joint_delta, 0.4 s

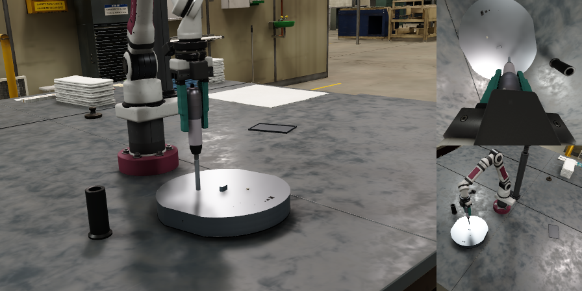R joints 17 19 104 -19 69 -25, 358 -107 197, -1 0 -100, -17 -99 0, 35. Camera 1169 -741 435, -73 63 -27, 66 75 -5

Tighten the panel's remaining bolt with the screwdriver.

R500495497497508498490
